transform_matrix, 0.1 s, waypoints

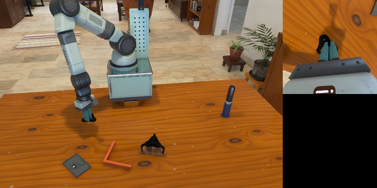R 274 -235 89, 0 1 -100, 80 -60 0, 7. Camera 1198 -44 817, -83 8 -55, 10 99 -1
matrix: 0.598 0.801 0.000 0.274 0.801 -0.598 0.008 -0.235 0.007 -0.005 -1.000 0.089; gripper: 0.007

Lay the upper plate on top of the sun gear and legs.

matrix: 0.822 0.570 0.003 0.308 0.570 -0.821 0.008 -0.194 0.007 -0.005 -1.000 0.104; gripper: 0.000
